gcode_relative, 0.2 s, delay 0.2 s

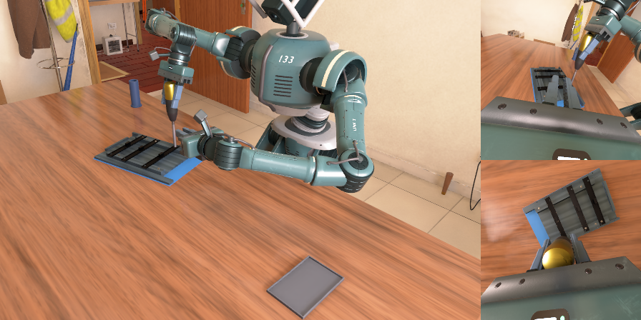R 381 -185 187, 34 3 -94, 10 -100 0, 37. L 466 3 176, -9 -99 -12, -100 9 0, 12. Base. Camera 1020 808 647, -60 -63 -50, -73 68 2

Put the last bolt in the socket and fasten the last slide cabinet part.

T1 G91 G1 X-0.1 Y0.1 Z-0.9 A0.0 B0.0 C0.0 S0.0
